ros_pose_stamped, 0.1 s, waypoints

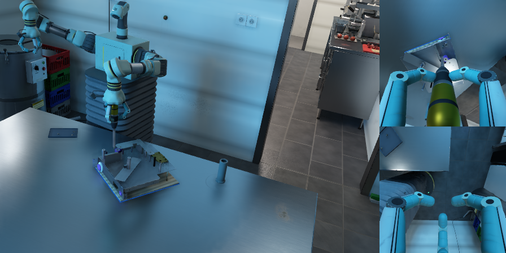R 356 -369 348, 0 0 -100, -34 -94 0, 36, tips 0 -26 133, 23 13 133, -22 13 133. L 592 417 274, 0 1 -100, -28 -96 -1, 28, tips 0 22 132, 17 -12 132, -22 -9 132. Base. Camera 1734 1353 1025, -80 -39 -46, -49 86 11
right_pose: {position: {x: 0.3559, y: -0.3695, z: 0.3480}, orientation: {x: -0.985, y: 0.173, z: 0.003, w: 0.001}}
right_gripper: {position: 0.0359}
right_thumb: {thumb_x: 0.0000, thumb_y: -0.0260, thumb_z: 0.1327}
right_index: {index_x: 0.0227, index_y: 0.0133, index_z: 0.1327}
right_middle: {middle_x: -0.0221, middle_y: 0.0130, middle_z: 0.1326}
left_pose: {position: {x: 0.5915, y: 0.4166, z: 0.2738}, orientation: {x: -0.990, y: 0.141, z: 0.002, w: 0.003}}
left_gripper: {position: 0.0280}
left_thumb: {thumb_x: 0.0000, thumb_y: 0.0217, thumb_z: 0.1320}
left_index: {index_x: 0.0168, index_y: -0.0120, index_z: 0.1320}
left_middle: {middle_x: -0.0219, middle_y: -0.0087, middle_z: 0.1316}
base: {forward: 0.0000, left: 0.0000, turn_left: 0.000}

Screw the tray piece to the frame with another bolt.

right_pose: {position: {x: 0.3558, y: -0.3704, z: 0.3477}, orientation: {x: -0.985, y: 0.174, z: 0.004, w: 0.000}}
right_gripper: {position: 0.0370}
right_thumb: {thumb_x: 0.0000, thumb_y: -0.0268, thumb_z: 0.1327}
right_index: {index_x: 0.0234, index_y: 0.0137, index_z: 0.1327}
right_middle: {middle_x: -0.0214, middle_y: 0.0122, middle_z: 0.1319}
left_pose: {position: {x: 0.5907, y: 0.4180, z: 0.2432}, orientation: {x: -0.990, y: 0.143, z: -0.002, w: -0.004}}
left_gripper: {position: 0.0132}
left_thumb: {thumb_x: 0.0000, thumb_y: 0.0064, thumb_z: 0.1215}
left_index: {index_x: -0.0052, index_y: -0.0010, index_z: 0.1130}
left_middle: {middle_x: 0.0012, middle_y: 0.0030, middle_z: 0.1136}
base: {forward: -0.0001, left: 0.0005, turn_left: 0.000}
